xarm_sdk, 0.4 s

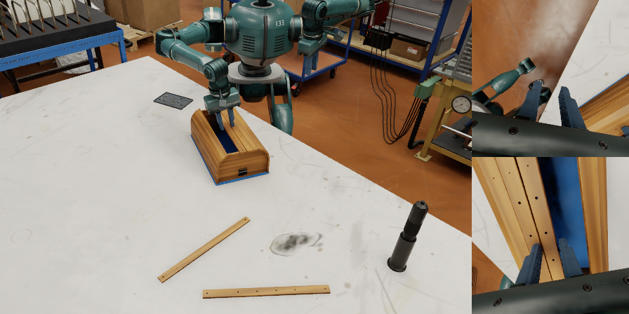R 562 -185 883, -4 16 -99, 26 -95 -17, 27. L 469 111 1038, -11 11 -99, 72 -68 -16, 27. Base. Camera 1679 -259 1586, -80 8 -60, 9 100 1
right.set_servo_cartesian([561.5, -184.7, 882.7, -170.5, 0.0, 15.5])
right.set_gripper_position(210)
left.set_servo_cartesian([469.4, 111.2, 1038.5, -170.9, 0.0, 46.4])
left.set_gripper_position(210)
base.move(0.0, 0.0, 0.0)

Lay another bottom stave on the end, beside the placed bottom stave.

right.set_servo_cartesian([559.4, -179.7, 882.5, -170.5, 0.0, 15.5])
base.move(0.3, 0.1, 0.0)
